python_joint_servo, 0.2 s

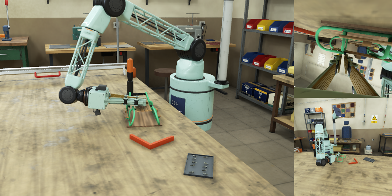R joints 2 62 94 41 103 13, 610 201 104, -74 66 -8, -66 -75 -4, 11. Torso joints 9. Base. Camera 1497 1235 547, -64 -71 -30, -75 66 1
arm.servo_j([0.031, 1.083, 1.634, 0.718, 1.805, 0.232])
arm.gripper.move(0.011)
torso.move(0.009)
base.move(0.000, 0.000, 0.000)

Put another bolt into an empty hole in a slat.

arm.servo_j([0.010, 1.052, 1.636, 0.741, 1.783, 0.261])
